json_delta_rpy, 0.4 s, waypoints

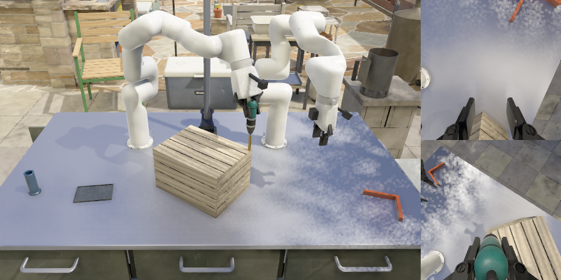R 406 161 367, 35 24 -90, 57 -82 0, 34. L 401 431 249, 0 0 -100, 98 17 0, 50. Camera 1581 5 976, -85 1 -53, 1 100 0

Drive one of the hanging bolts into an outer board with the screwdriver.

{"right": {"position": {"x": 1.2, "y": -1.1, "z": 4.5}, "rotation": {"roll": 0.1, "pitch": 0.1, "yaw": -0.4}, "grip": 0.00}, "left": {"position": {"x": 0.1, "y": -0.5, "z": 0.5}, "rotation": {"roll": 0.2, "pitch": -0.2, "yaw": 0.0}}}
